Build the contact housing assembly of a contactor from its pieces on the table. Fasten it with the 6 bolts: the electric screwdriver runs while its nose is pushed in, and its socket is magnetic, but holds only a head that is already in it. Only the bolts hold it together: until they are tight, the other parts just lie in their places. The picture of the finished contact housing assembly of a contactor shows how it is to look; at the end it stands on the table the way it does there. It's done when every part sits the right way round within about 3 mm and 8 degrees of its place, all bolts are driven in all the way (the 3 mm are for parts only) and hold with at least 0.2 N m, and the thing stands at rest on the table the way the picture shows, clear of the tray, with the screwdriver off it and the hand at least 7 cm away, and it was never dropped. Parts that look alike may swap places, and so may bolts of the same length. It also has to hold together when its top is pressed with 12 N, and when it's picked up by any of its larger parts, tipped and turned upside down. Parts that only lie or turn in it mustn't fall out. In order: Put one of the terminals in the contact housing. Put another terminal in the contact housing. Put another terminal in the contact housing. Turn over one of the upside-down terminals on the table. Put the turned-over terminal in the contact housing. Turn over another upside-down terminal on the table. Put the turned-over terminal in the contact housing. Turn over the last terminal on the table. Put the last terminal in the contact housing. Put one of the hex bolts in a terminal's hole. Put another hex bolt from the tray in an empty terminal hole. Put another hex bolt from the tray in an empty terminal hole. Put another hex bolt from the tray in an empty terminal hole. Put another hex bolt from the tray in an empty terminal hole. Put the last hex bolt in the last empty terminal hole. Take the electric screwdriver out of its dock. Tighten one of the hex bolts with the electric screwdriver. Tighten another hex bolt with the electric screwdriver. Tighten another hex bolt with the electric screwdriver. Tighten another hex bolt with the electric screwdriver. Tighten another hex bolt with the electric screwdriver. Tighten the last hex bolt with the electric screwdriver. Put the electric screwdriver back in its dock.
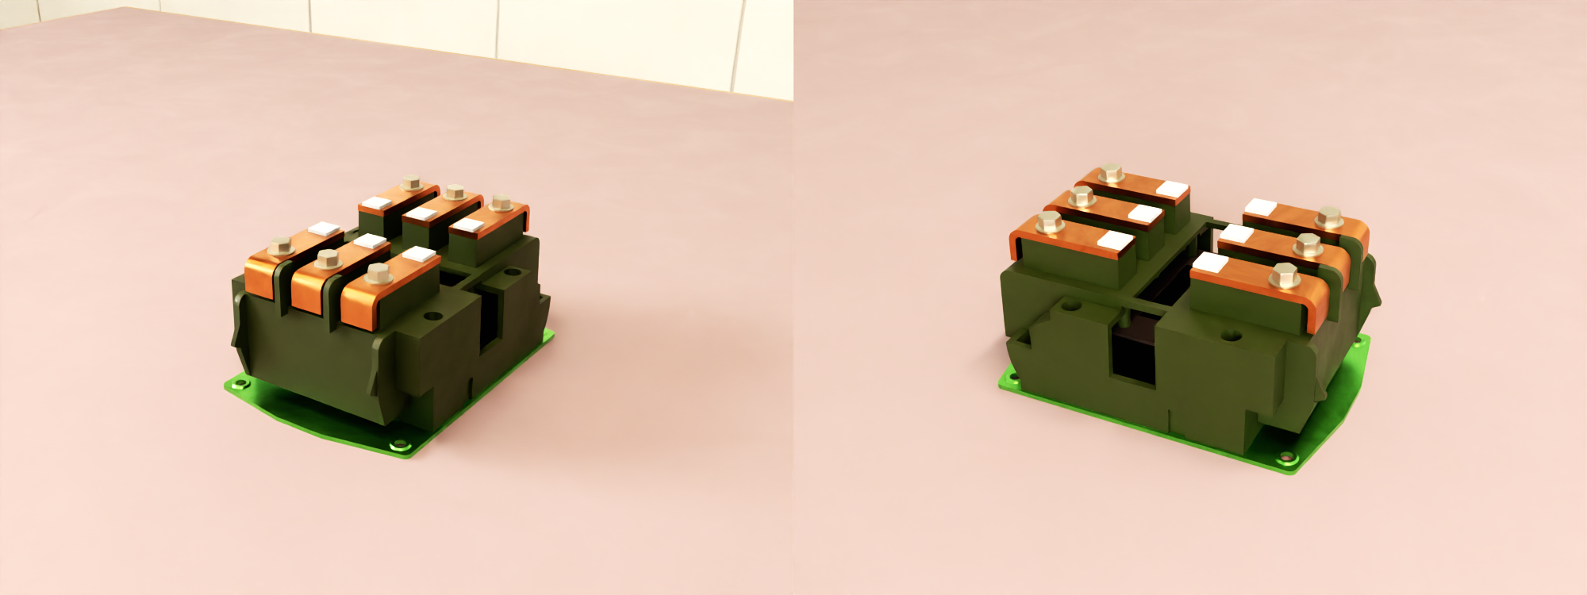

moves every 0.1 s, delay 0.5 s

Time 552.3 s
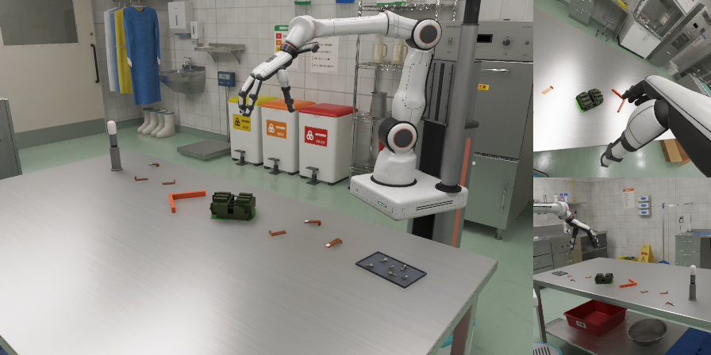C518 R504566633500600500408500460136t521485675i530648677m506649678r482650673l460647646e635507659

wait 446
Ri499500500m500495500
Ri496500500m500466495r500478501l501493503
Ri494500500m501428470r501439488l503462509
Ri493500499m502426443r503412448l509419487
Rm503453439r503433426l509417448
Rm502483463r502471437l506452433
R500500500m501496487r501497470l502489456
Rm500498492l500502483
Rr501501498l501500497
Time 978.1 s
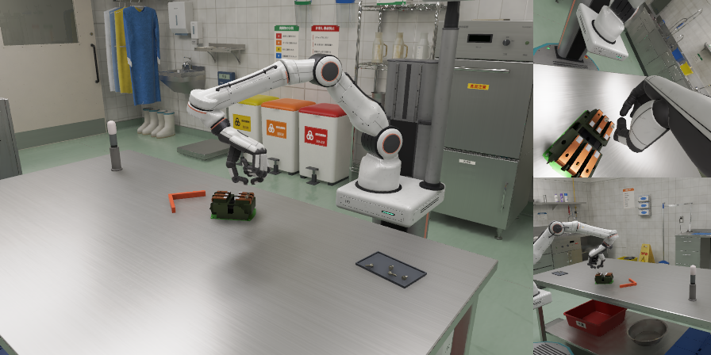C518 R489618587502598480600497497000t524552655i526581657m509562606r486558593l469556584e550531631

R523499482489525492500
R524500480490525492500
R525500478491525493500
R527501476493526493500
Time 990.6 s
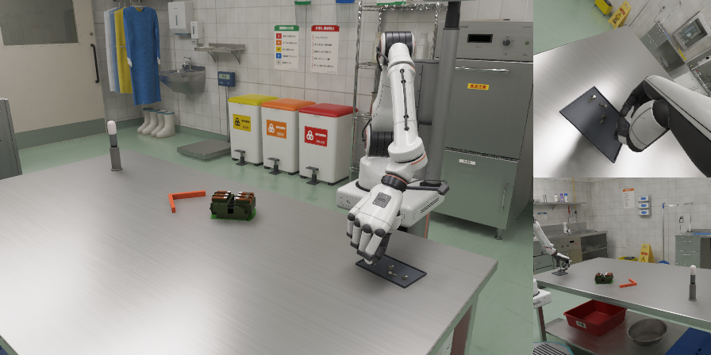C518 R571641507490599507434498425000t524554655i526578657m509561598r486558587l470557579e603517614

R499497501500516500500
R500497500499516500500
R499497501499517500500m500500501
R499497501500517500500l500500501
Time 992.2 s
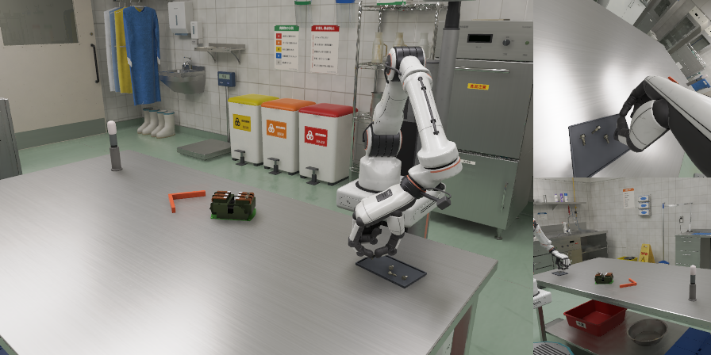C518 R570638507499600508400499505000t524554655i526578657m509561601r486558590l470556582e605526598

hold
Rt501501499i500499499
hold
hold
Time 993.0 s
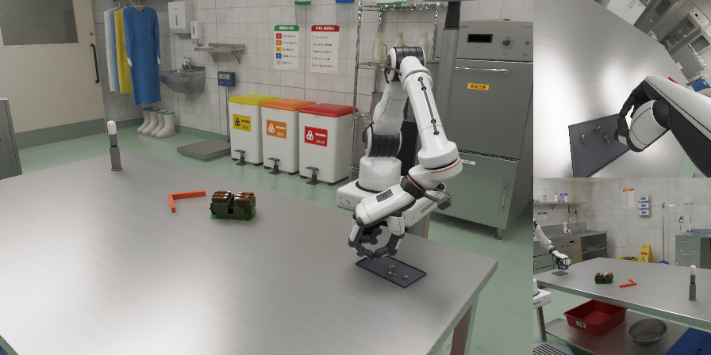C518 R570638508499600508400499505000t524554655i526578657m509561601r486558590l470556582e605526598

hold
hold
hold
hold
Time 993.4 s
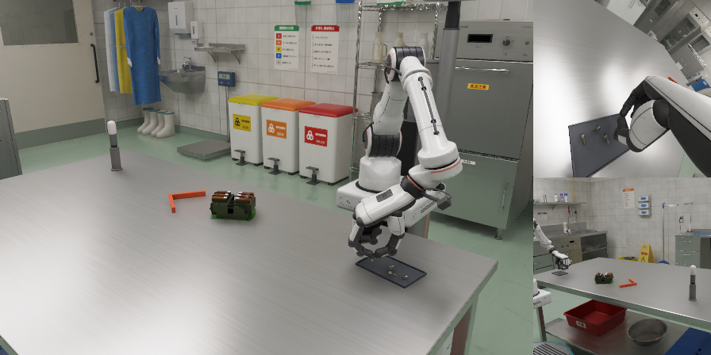C518 R570638508499600508400499505000t525554654i526578657m509562601r486558590l470556582e605526598

hold
hold
hold
hold
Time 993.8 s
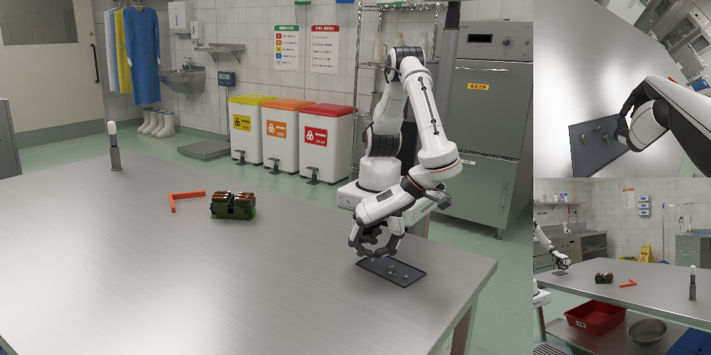C518 R570638508499600508400499505000t525554654i526578657m509562601r486558590l470556582e605526598

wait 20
Rt499501500
hold
hold
hold
hold
Rt501501499
hold
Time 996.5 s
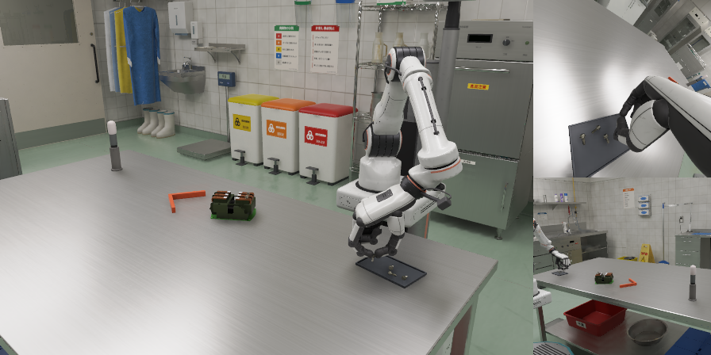C518 R570638508499600508400499505000t525554655i526578657m509562601r486558590l470556582e605526598

R500496501t501502499
R499494502500501500500l500500499
R497491503
R495489505500501500500
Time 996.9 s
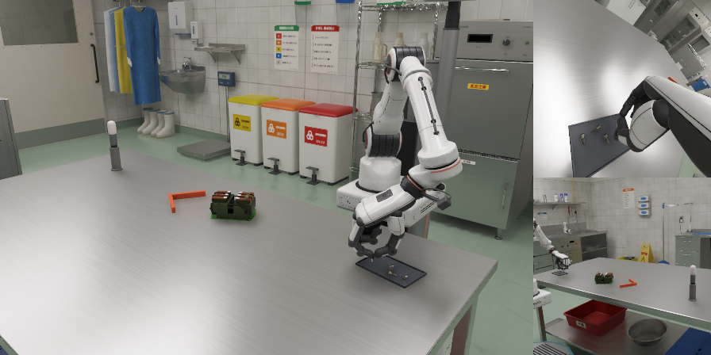C518 R570638508499600508400499505000t524554655i526578657m509562601r486558590l470556582e605526598

R490486509499503500500
R484484514499505500500
R475481521498508500500
R468481526498510500500
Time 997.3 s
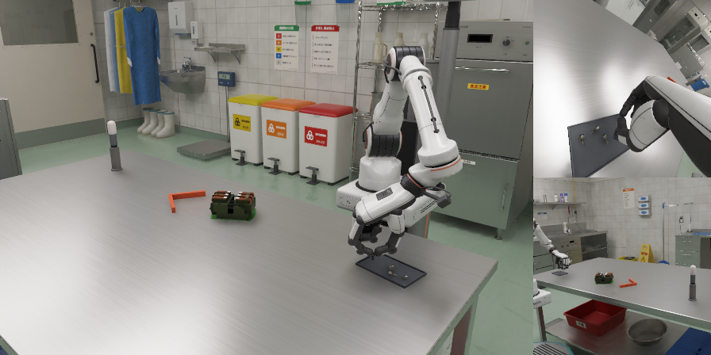C518 R570636508499600509400499506000t525555654i526578657m509562601r486558590l470556581e605526599

R462483530498511500500
R461486531498511500500
R460487532497512501500
R460488533497512501500
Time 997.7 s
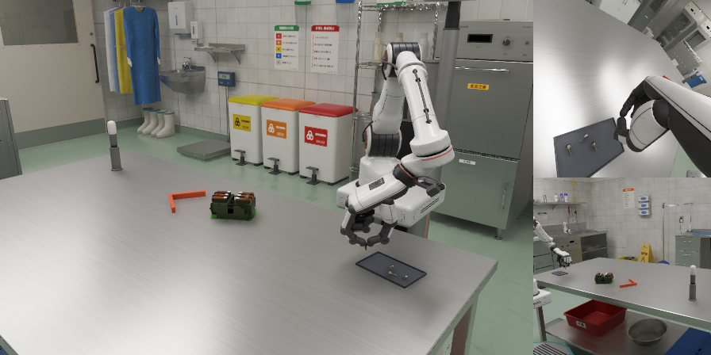C518 R565630512500600507401499511000t525555654i526578657m509562601r486558590l470556581e604524602

R459490534498512502500
R459491534498512502500
R460492532498512502500
R459493533498512502500
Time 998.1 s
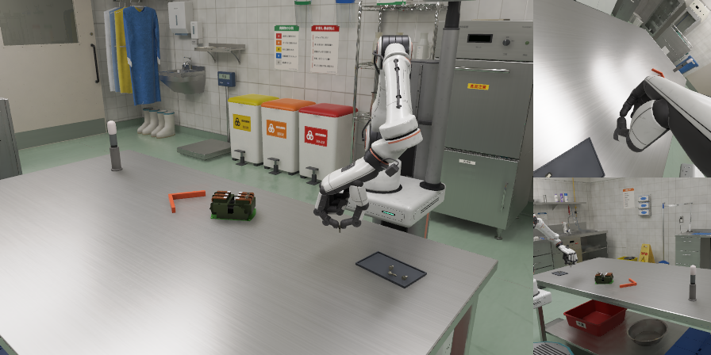C518 R546623526501600502404501529000t525555654i526578657m509562601r486558590l470556581e598518613

R459493534498512502500
R461494534498512502500
R460495534499513502500
R459496533499513502500
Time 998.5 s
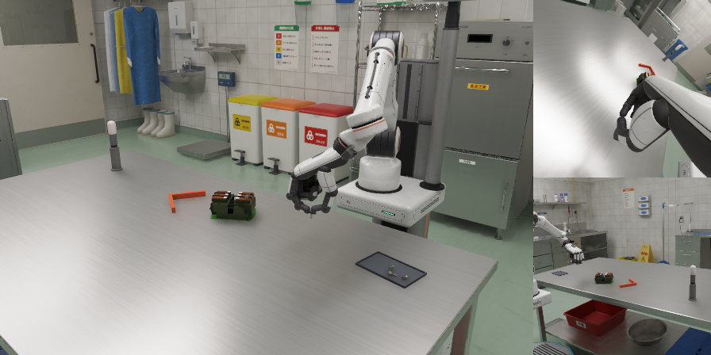C518 R528619539500600497411501546000t525555654i526578657m509562601r486558590l470556581e594515620

R458497532498513503500
R458497532498512503500
R459498532499512503500
R460499532499512503500
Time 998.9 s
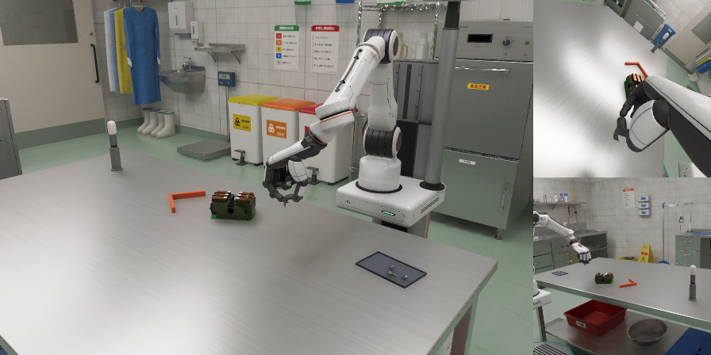C518 R513617552498600494419502559000t525555654i526578657m509562601r486558590l470556581e591514623

R460500532499512504500
R460501532499513504500
R460503531499512503500
R463505529499511503500
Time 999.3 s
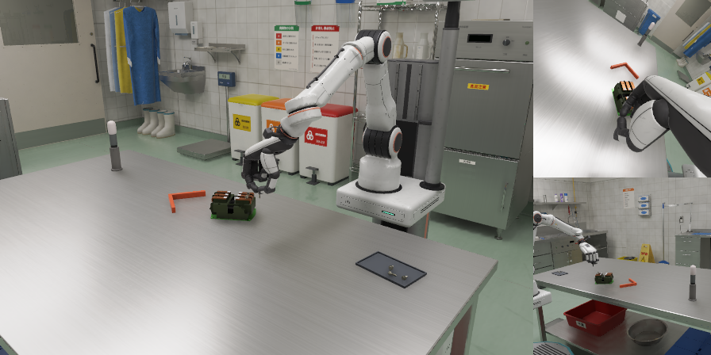C518 R492616567494599491433503575000t525555654i526578657m509562601r486558590l470556581e584515625

R468507525499510503500
R476508520499508503500
R484508514500505502500
R490507508500503502500
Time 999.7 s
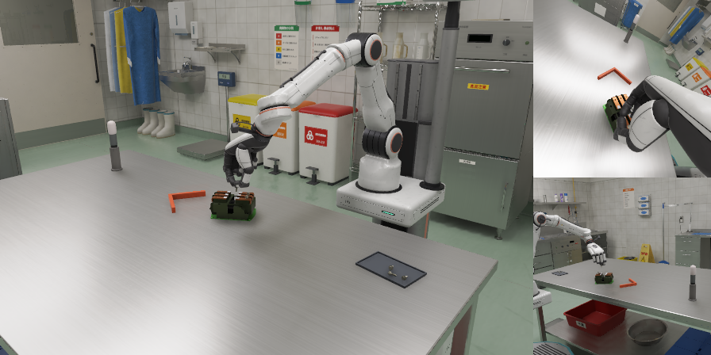C518 R474617580489599491448502585000t525555654i526578657m509562601r486558590l470556581e576518625

R494507504
R498505502500501501500
R501502501
hold
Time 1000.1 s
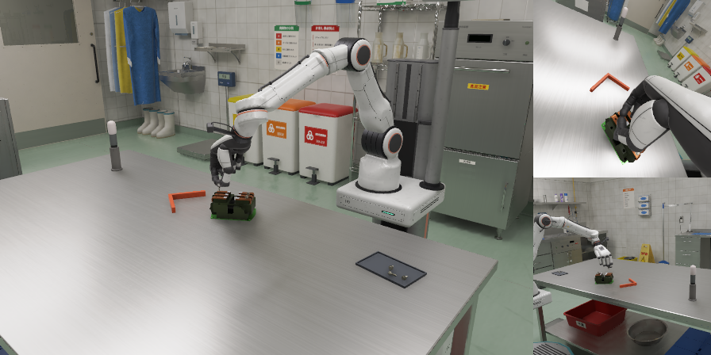C518 R463620589485598490458503591000t525555654i526578657m509562601r486558590l470556581e569521624

hold
hold
hold
hold
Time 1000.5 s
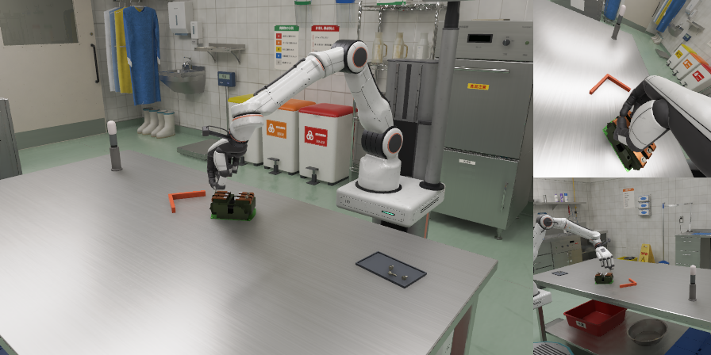C518 R461623590484598491460502592000t525555654i526578657m509562601r486558590l470556581e568522624

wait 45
R500499501502500498500
R500500500505500494500
R499501499507500491500
R498501499509500490500
R499501499508500491500
R499502499506500492500
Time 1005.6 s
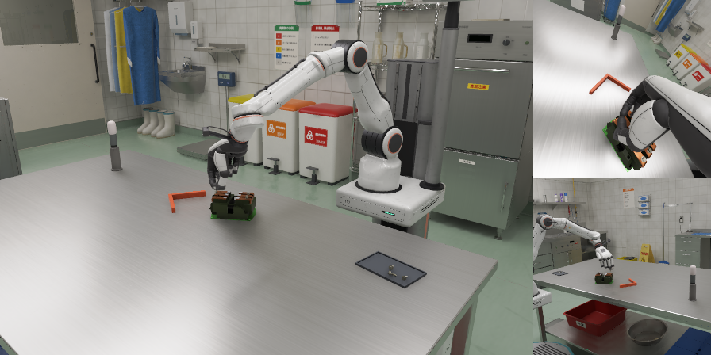C518 R461623590484598491460502592000t525555654i526578657m509562601r486558590l470556581e568522623

R500501500504500495500
R500500501
hold
hold
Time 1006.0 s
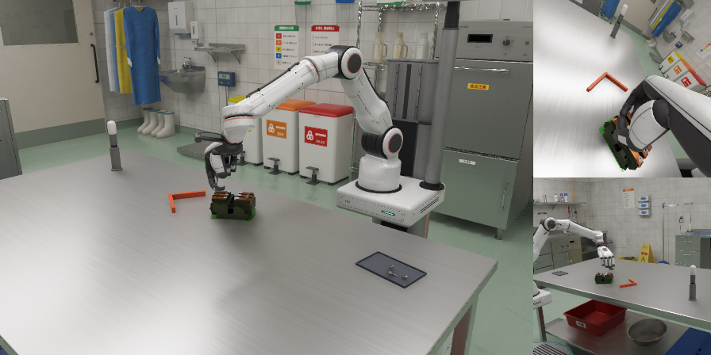C518 R461623590495600501460497592000t525555654i526578657m509562601r486558590l470556581e562528619

hold
hold
hold
hold
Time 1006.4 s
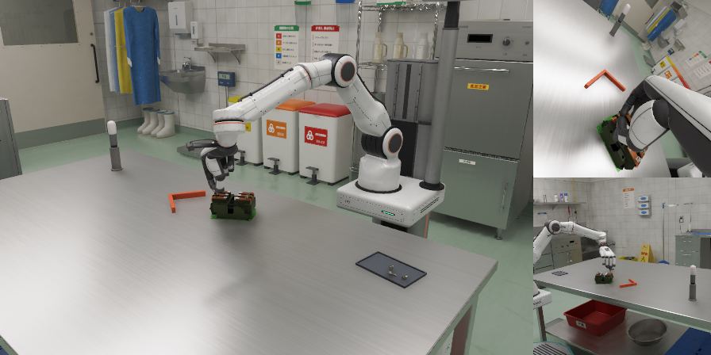C518 R461624590503600507460495591000t525555654i526578657m509562601r486558590l470556581e557532616

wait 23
R501499500500497500500
R501499500499492500500
R501499501499488500500
R501499501499483500500
R501500500499479500500
R501499500499477500500t499501500
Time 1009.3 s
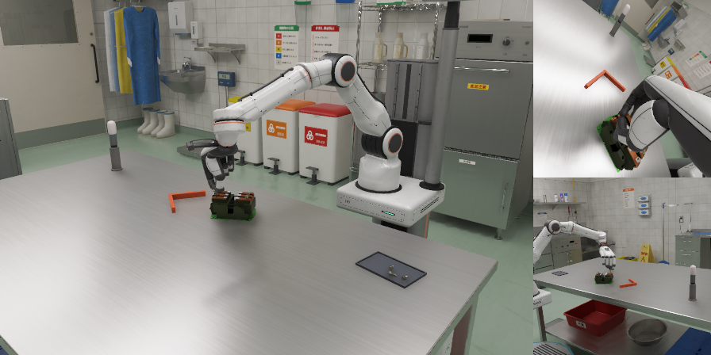C518 R461624590503600507459495591000t525555654i526578657m509562601r486558590l470556581e557532616

R501499500499477500500
R501499501499477500500
R502499501499477500500t500501499
R502499500499477501500t501501499
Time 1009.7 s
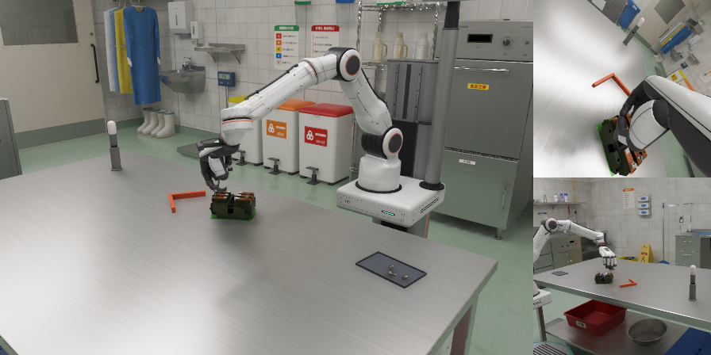C518 R461624590502600507441496581000t525555654i526578657m509562601r486558590l470556581e561528619

R501499500499477501500
R501499500499477501500
R501498500499477501500
R502499501499476500500
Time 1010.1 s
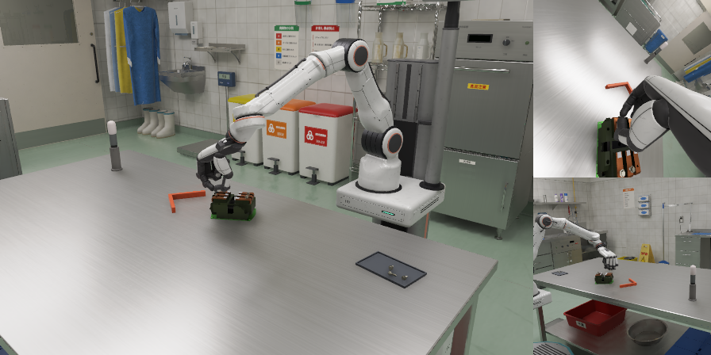C518 R461624590501600507414497552000t524555655i526578657m509562601r486558590l470556581e570520626

R502499501499477500500
R501499501499478500500
R501499501499481501500
R500499501499484501500
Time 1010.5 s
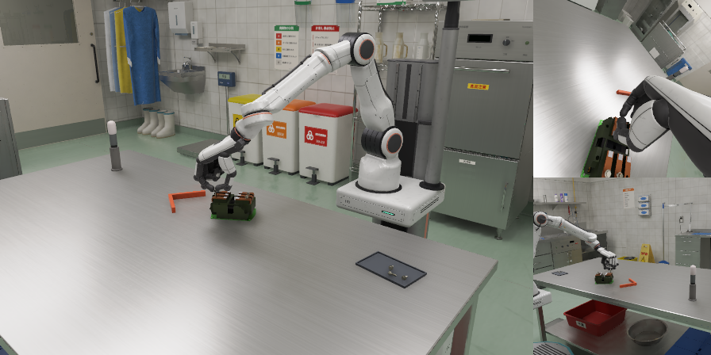C518 R461624590498600507402497519000t524555654i526578657m509562601r486558590l470556581e576516632

R500499501499489500500
hold
hold
hold
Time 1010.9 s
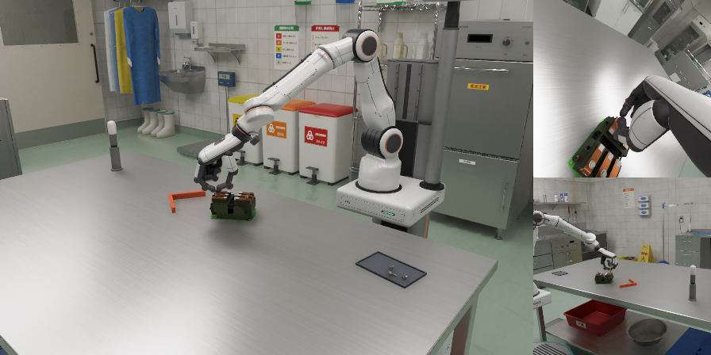C518 R461624589496600506401497486000t524555654i526578657m509562601r486558590l470556581e578514637

hold
hold
hold
hold
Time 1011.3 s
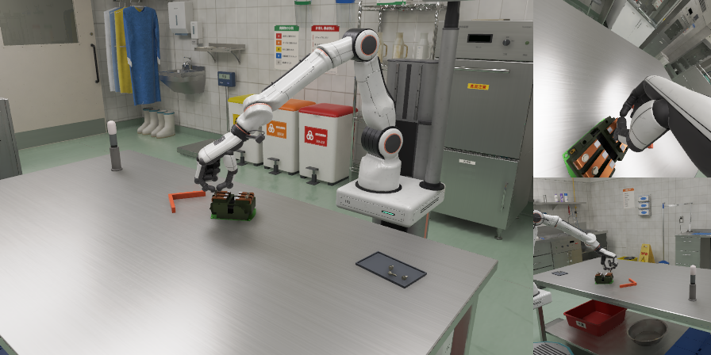C518 R461624590495600505403497476000t524555654i526578657m509562601r486558590l470556581e579514638

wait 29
R501499500500503500500
R501499500501509500500
R501499500503515500500
R501499500503520500500
R501498499503524500500
R501498499503524500500
R500499499502525500500
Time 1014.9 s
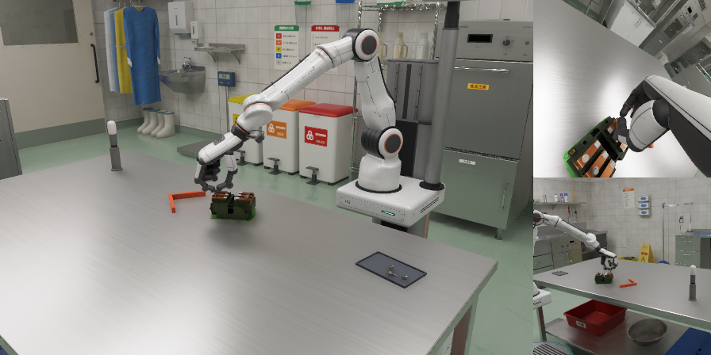C518 R461624590496600505402497478000t524555654i526578657m509562601r486558590l470556581e579514638

R500499500502526500500
R500500501501525499500
R500500500501525499500
R500500501501525499500
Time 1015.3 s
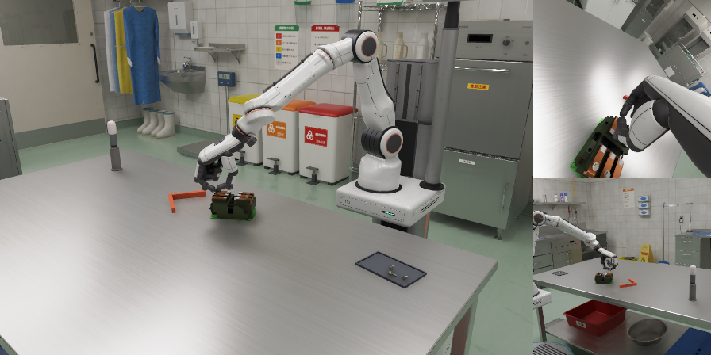C518 R462624590498600509401498511000t524555654i526578657m509562601r486558590l470556581e576516632

R501500500501524500500
R501499500501520500500
R501499500501517499500
R500500501500511499500
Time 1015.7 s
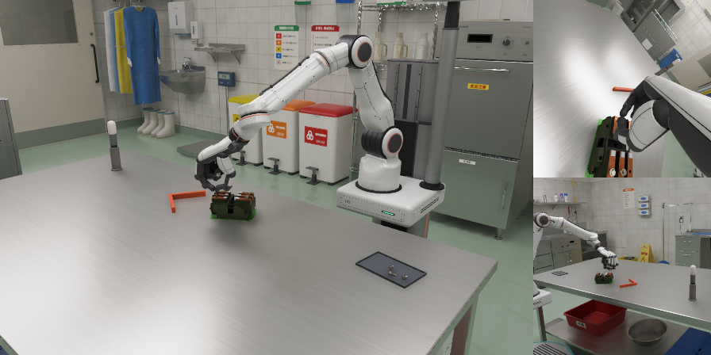C518 R462624590503600509412498547000t524555654i526578657m509562601r486558590l470556581e569521625

hold
R501499501
hold
hold
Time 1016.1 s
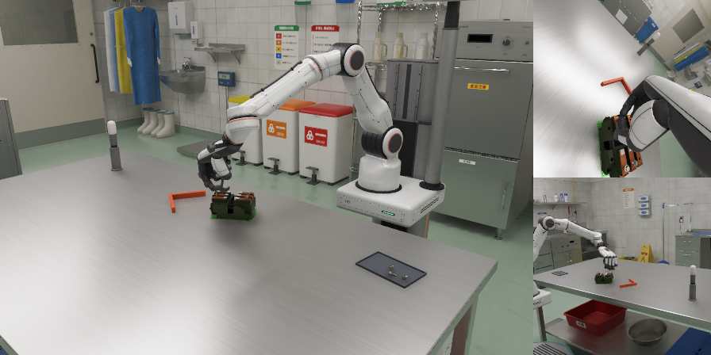C518 R462624590505599509430497571000t524555654i526578657m509562601r486558590l470556581e564525621

hold
hold
hold
hold
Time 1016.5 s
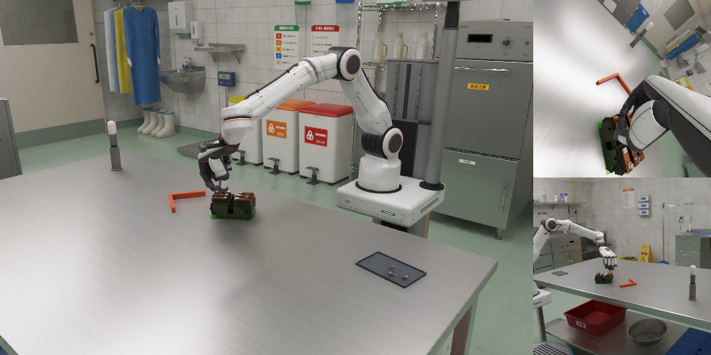C518 R462624590507599508437498578000t524555654i526578657m509562601r486558590l470556581e562527619

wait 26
R500501501
R499502502
hold
hold
R501499500
hold
hold
hold
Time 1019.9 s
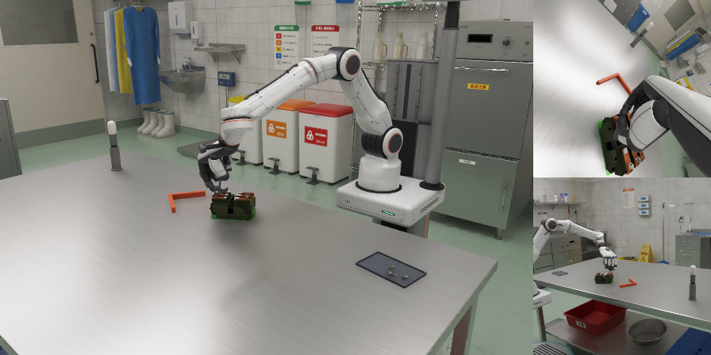C518 R461625590507599508437498578000t524555654i526578657m509562601r486558590l470556581e561528619

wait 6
R500502501
R500503501e499506499
R501502501
hold
R501498500
hold
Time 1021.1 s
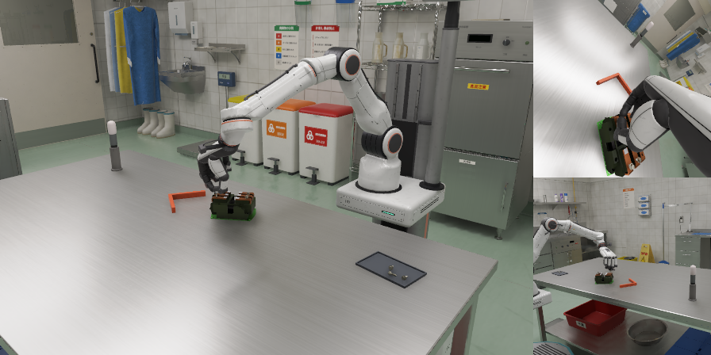C518 R461625590507599508437498578000t524555654i526578657m509562601r486558590l470556581e561528619

hold
hold
hold
hold
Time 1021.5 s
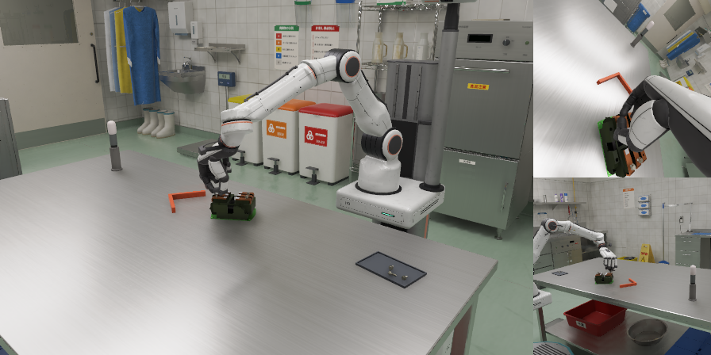C518 R461626590507599508437498578000t524555654i526578657m509562601r486558590l470556581e561529619

hold
hold
R500500501
hold
hold
R501499500
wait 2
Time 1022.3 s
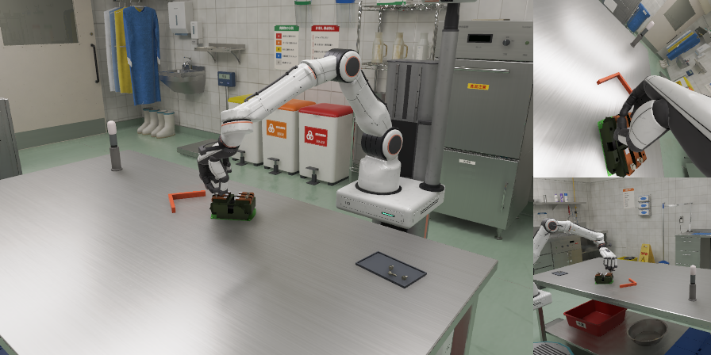C518 R461626590507599508437498578000t524555654i526578657m509562601r486558590l470556581e561529619

hold
hold
hold
hold
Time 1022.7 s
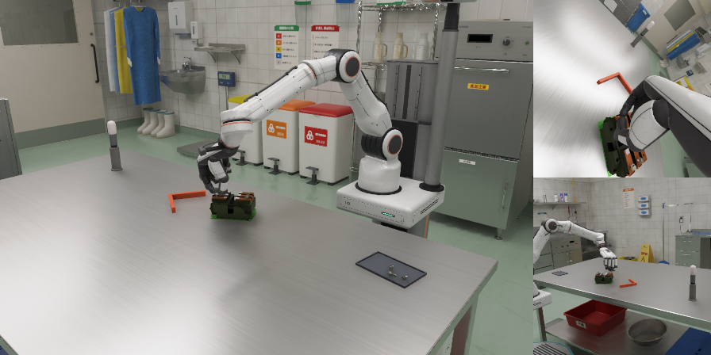C518 R461626590507599508437498578000t524555654i526578657m509562601r486558590l470556581e561529619

hold
hold
R501500501
hold
R501501501
R501502500
R501502500
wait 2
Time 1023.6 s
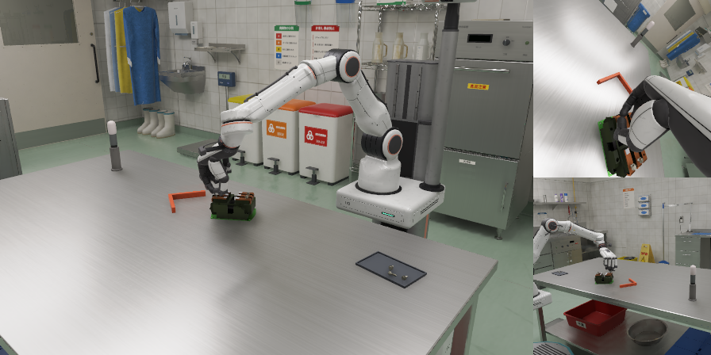C518 R461627590507599508437498578000t524555654i526578657m509562601r486558590l470556581e561529619

R500499501
hold
hold
Ri500499500
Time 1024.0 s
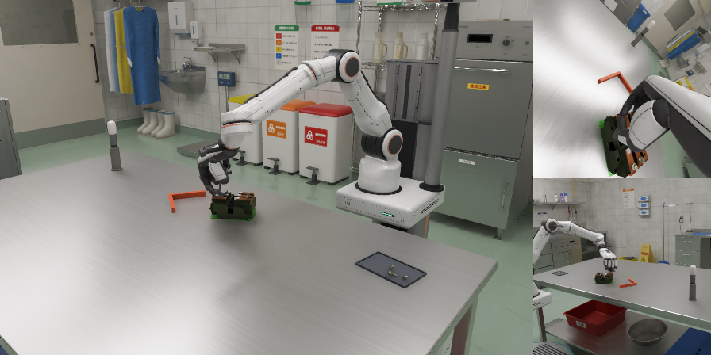C518 R461628590507599508437498578000t524555654i526578657m509562601r486558590l470556581e561529619

Rt500501500i500499500
R501498500t500499500i500501500
R501496500t500498500
R501494501
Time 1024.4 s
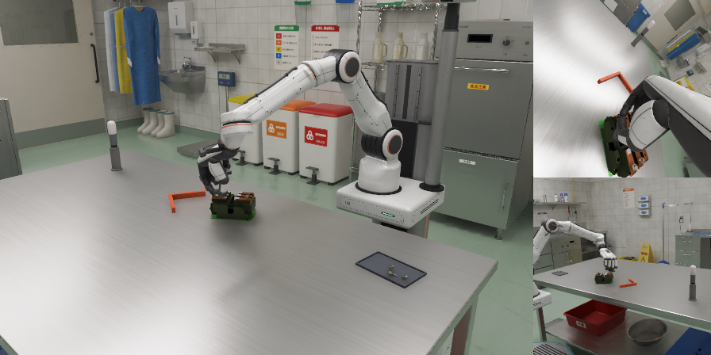C518 R461628590507599508437498578000t524555654i526578657m509562601r486558590l470556581e561529619

R501492501t500499500i500501500m500500502r500500502l500500501
R502490502m500500503l500500502
R504489503r500500502l500500503
R506490504m500500502r500499502
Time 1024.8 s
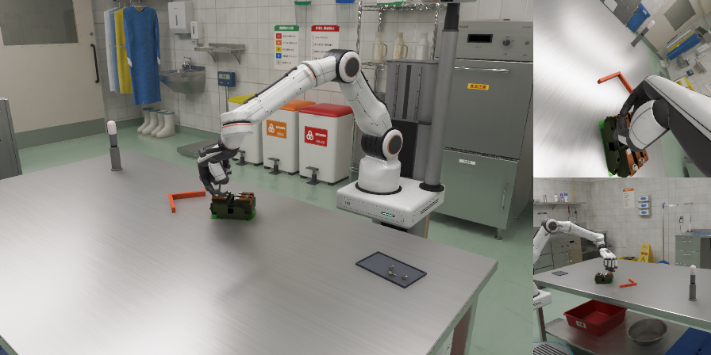C518 R461628590507599508437498578000t525555654i526578657m509562601r486558590l470556581e561529619

R507491505
R507493505
hold
hold
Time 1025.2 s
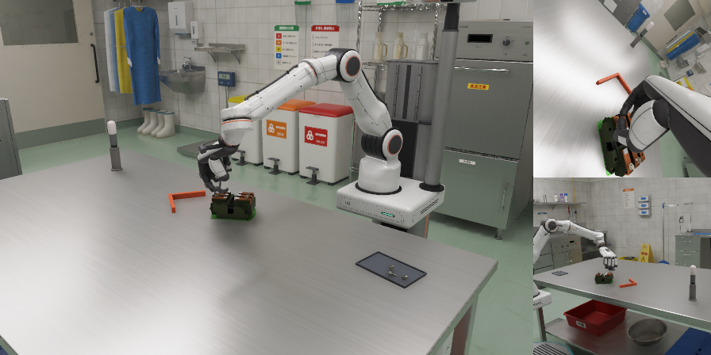C518 R461624590507599508437498578000t524553654i526580657m509562603r486558592l470556582e562528619

hold
hold
hold
R501499501
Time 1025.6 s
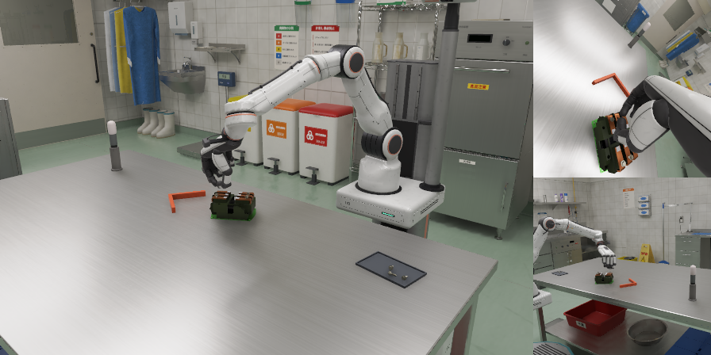C518 R464621592507599508437498578000t524553654i526580657m509561605r486557593l470556584e565526622

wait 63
R501498500
R501496500
R503493499
R505492498t500499500i500501499
R510492494t500497500i499503499
R515491491500499500500i499503500
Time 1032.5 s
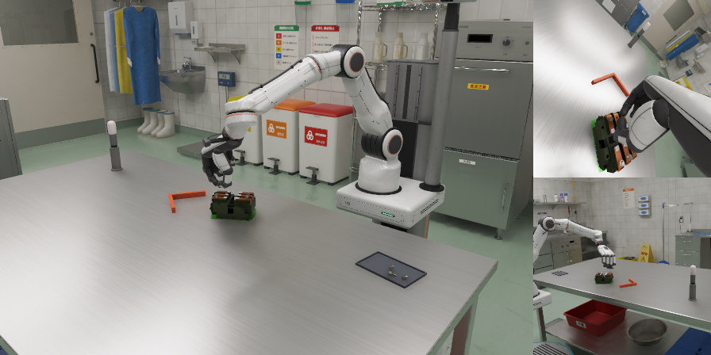C518 R464621592507599508437498578000t524553654i526580657m509561605r486557593l470556584e565526622

R523491484501498500500
R531491478
R538493473500498499500
R542495472500497499500
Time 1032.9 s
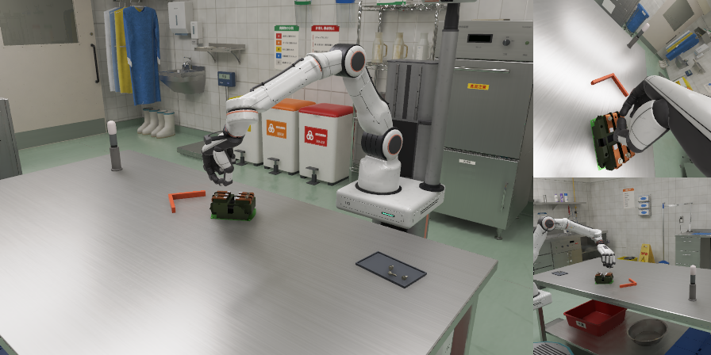C518 R466618591507599508437498578000t524553654i526581657m509561605r486557593l470556584e567525622

R543497471500497499500
R543499470500498499500
R543500470500498498500
R541501471500497498500
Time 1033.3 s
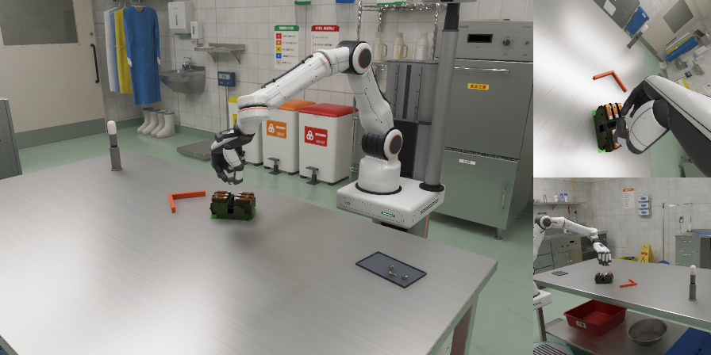C518 R474615585506599509436497577001t524550654i525583657m509562605r486557594l470556584e571523621

R543502471500497498500
R542503471500497499500
R543504470499497499500
R543504470499498498500
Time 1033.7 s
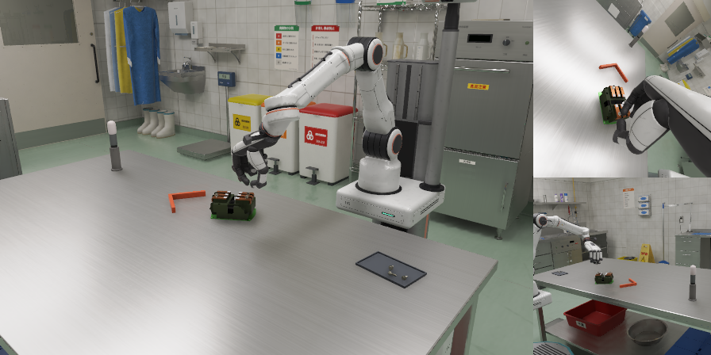C518 R495614570506599510432497574001t524550654i525583657m509562605r486557594l470556584e581520619

R543505470500498498500
R541505471500497499500
R541506471499497499500
R542506471499497498500
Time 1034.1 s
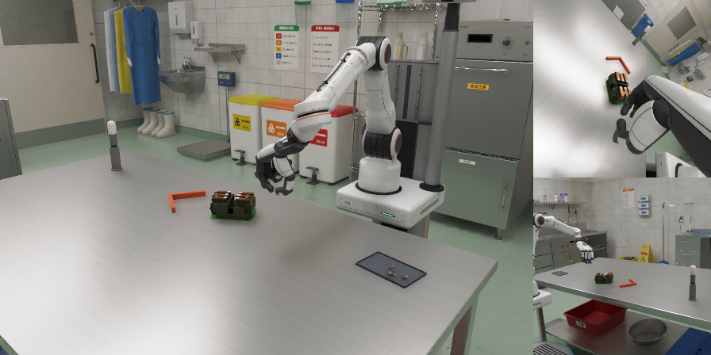C518 R513615557506599511429497570001t524550654i525583657m509562605r486557594l470556584e587520616

R540507471
R541508471500498498500
R541509472499497499500
R541510472499497499500
